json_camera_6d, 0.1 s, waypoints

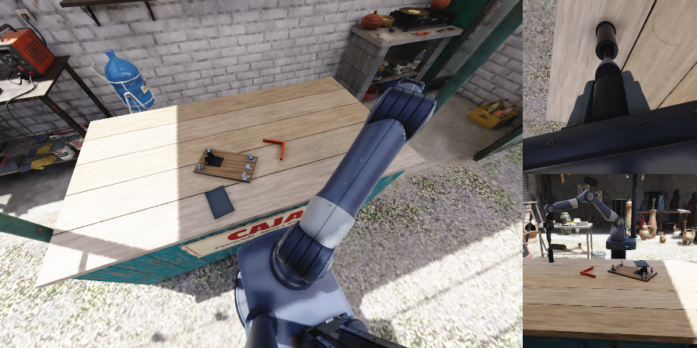R 512 -180 787, 9 46 88, -83 -46 32, 33. Base. Camera 1516, 0 -57 -82
{"arm": {"position": [0.512, -0.180, 0.787], "rotation": [-0.558, 0.758, -0.338, -0.825, -0.465, 0.322], "gripper": 0.033}, "base": [0.000, 0.000, 0.000]}

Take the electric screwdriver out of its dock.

{"arm": {"position": [0.512, -0.189, 0.774], "rotation": [-0.558, 0.762, -0.328, -0.825, -0.468, 0.317], "gripper": 0.000}, "base": [0.000, 0.000, 0.000]}
